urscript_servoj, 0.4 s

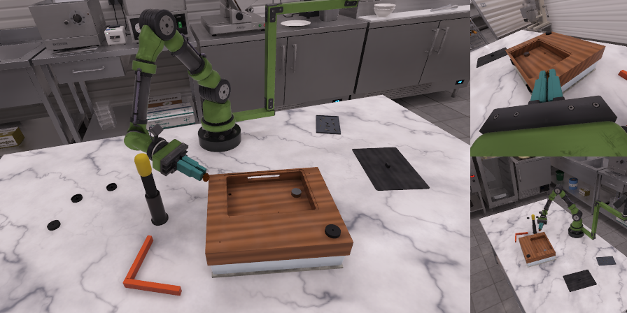R joints 52 33 1 123 47 95 -4, 356 -111 134, 65 72 -26, 74 -67 0, 7. Camera 941 -127 592, -80 16 -58, 23 97 -5
servoj([0.9022, 0.5684, 0.0122, 2.1532, 0.8145, 1.6635, -0.0743])
rq_move(237)

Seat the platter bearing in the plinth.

servoj([0.9089, 0.7659, 0.1315, 2.0926, 0.9081, 1.7604, -0.2443])
rq_move(239)
